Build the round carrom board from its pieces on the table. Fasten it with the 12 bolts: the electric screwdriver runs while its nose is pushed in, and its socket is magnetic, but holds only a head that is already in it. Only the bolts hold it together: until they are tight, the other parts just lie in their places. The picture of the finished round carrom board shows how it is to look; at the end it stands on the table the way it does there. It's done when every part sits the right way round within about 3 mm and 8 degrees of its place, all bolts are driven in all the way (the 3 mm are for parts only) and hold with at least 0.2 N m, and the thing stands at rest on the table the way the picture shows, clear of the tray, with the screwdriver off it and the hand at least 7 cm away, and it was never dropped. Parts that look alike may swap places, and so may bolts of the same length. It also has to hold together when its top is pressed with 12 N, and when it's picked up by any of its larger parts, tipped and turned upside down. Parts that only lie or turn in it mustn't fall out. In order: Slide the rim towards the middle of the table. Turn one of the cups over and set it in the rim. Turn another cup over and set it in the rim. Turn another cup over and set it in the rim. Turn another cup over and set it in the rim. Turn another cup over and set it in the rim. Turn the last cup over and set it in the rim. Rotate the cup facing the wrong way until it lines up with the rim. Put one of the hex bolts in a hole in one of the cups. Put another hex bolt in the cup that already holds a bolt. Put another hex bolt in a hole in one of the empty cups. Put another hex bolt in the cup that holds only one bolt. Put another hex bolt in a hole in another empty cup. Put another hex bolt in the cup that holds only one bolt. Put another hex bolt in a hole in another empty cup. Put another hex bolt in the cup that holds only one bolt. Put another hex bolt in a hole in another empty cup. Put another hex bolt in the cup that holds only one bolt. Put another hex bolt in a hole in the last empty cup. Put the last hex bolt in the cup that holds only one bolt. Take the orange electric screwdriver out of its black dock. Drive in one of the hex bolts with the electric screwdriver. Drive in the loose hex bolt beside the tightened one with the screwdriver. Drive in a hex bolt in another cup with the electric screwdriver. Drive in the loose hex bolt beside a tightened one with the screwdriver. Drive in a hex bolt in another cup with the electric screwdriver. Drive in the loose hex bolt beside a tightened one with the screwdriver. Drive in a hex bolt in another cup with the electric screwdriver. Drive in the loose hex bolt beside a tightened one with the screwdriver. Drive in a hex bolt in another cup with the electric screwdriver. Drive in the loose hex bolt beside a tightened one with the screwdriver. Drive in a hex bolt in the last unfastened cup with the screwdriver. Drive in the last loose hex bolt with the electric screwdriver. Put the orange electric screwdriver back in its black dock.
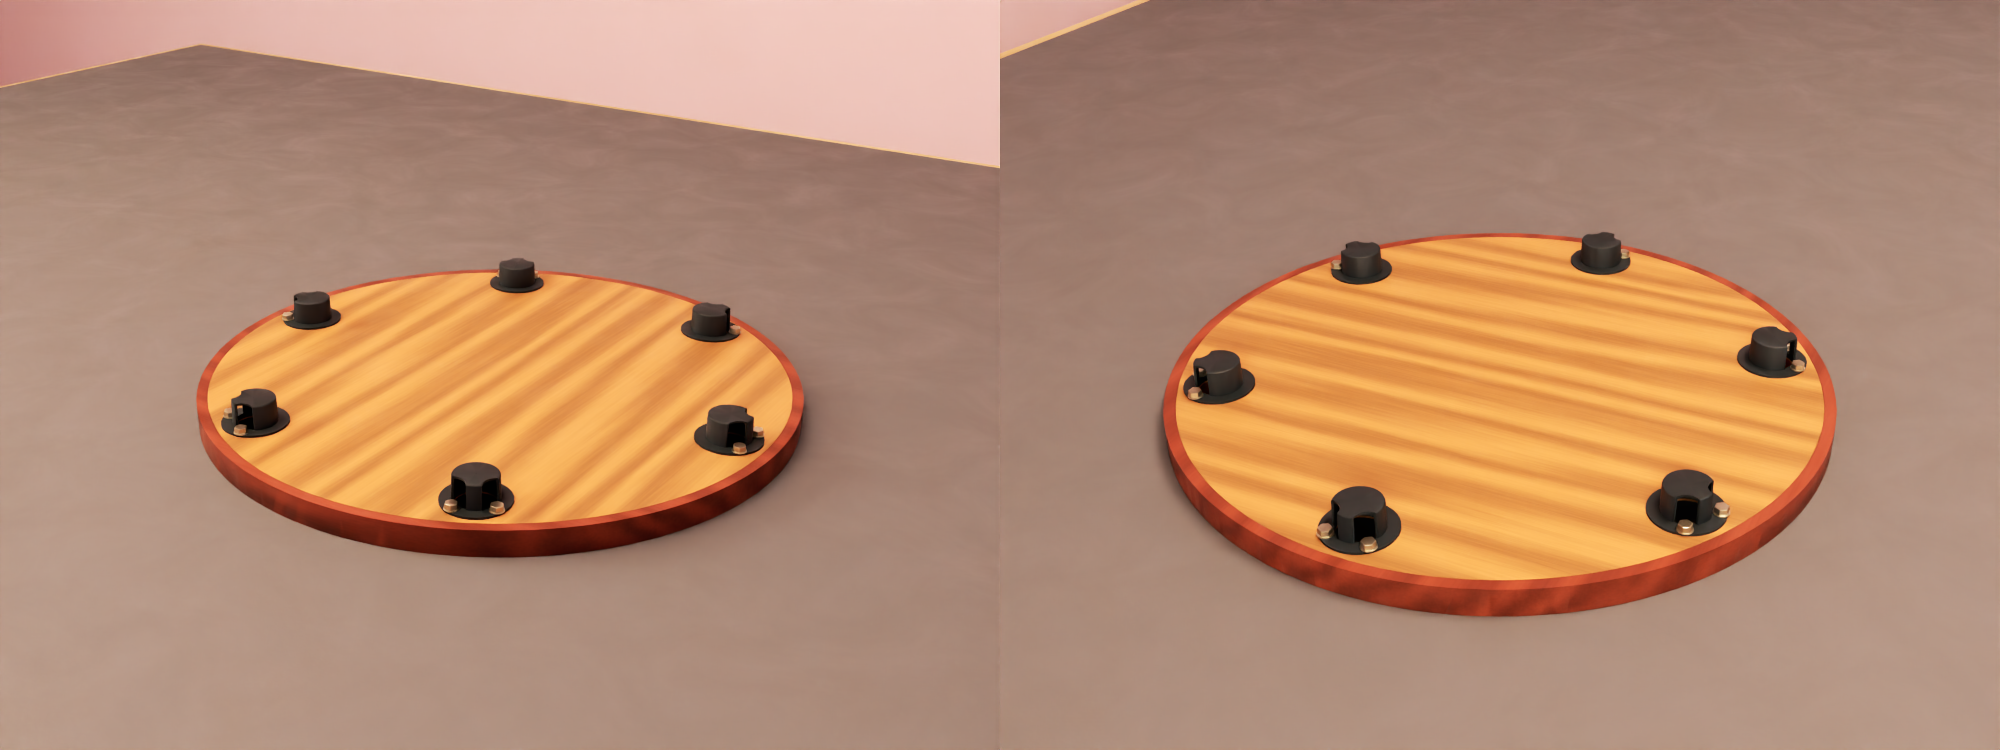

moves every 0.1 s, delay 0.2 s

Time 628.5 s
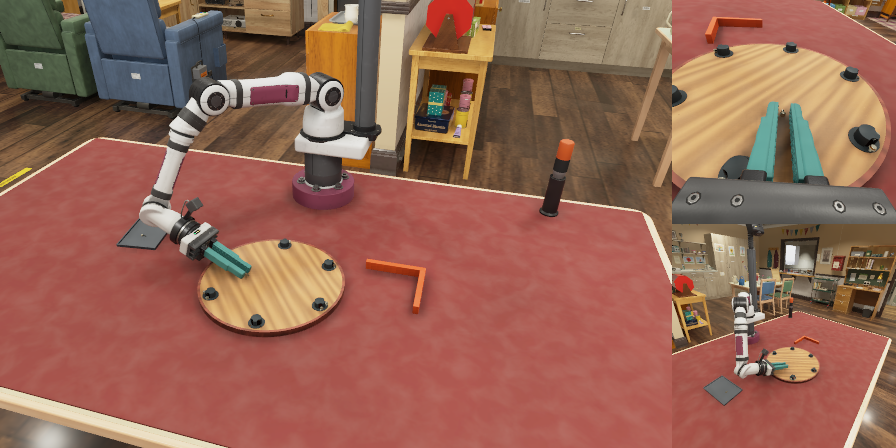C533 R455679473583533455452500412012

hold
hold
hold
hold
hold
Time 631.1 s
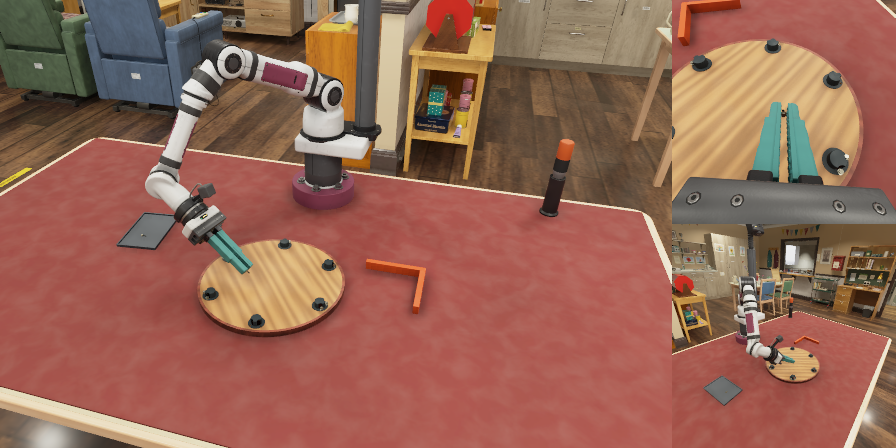C533 R458670463566562458444505418006

R507499480512506515500
R507499480512505515500
R507499480511506515500
R506499480511506515500
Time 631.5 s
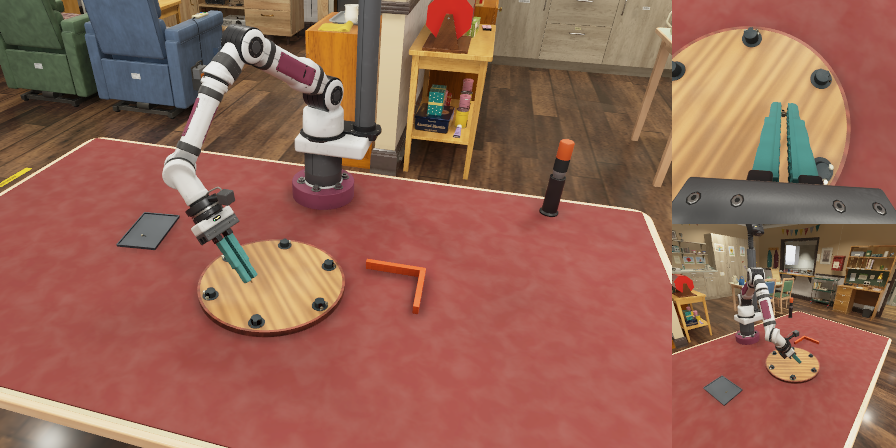C533 R461670455548581466436506423006

R507500480511506515500
R507500480511506515500
R507501480511506515500
R507502480512506515500
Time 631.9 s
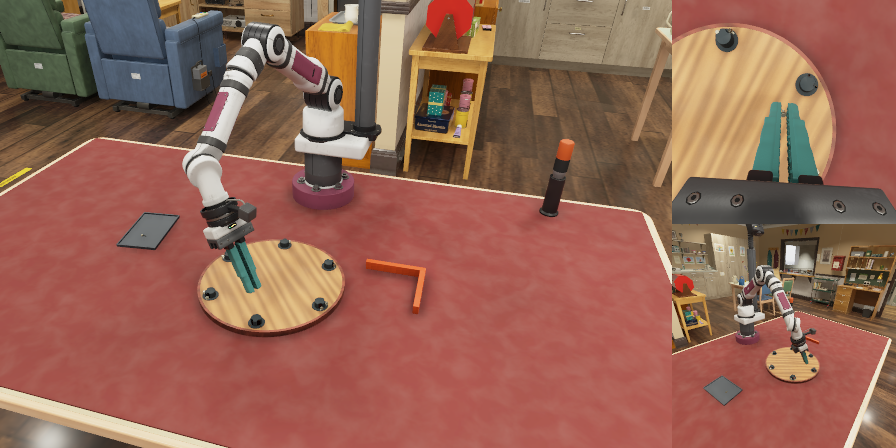C533 R463670447527594478429504429006

R507502480512505515500
R506502480511505514500
R505505483508505512500
R504512487506504510500
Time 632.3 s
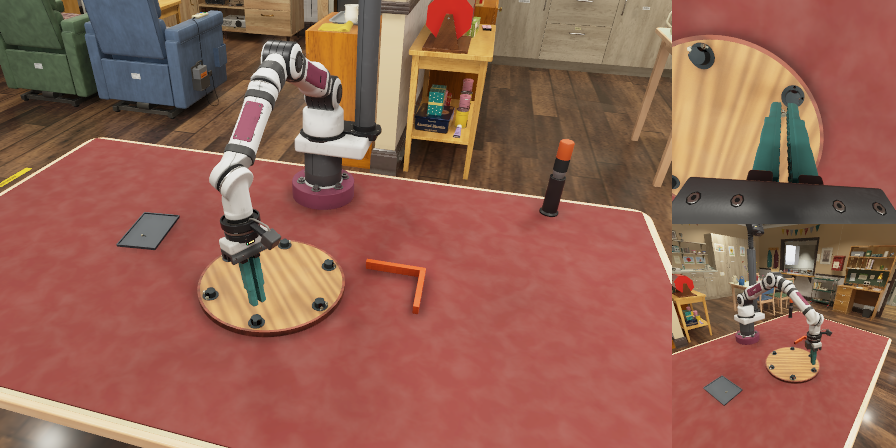C533 R466670438506600495424501435006

R503515492504502507500
R501515497
R500511499
R500505500
